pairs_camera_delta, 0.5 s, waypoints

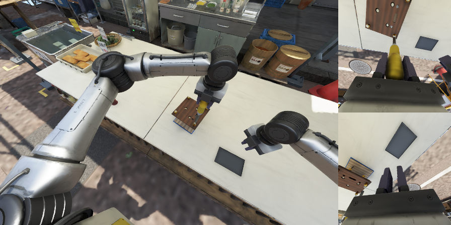R 331 134 468, 0 53 85, 26 82 -51, 15. L 145 -44 458, 0 51 86, 87 42 -25, 34. Base. Head 30 58. Camera 696, 0 -53 -85

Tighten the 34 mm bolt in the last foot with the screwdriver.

R: position x=+0 y=+0 z=-1 | L: position x=+0 y=+8 z=+14 rotation rx=-0.4 ry=+0.0 rz=+0.1 grip=-34 | base forward=+0 left=+0 turn_left=+0.0
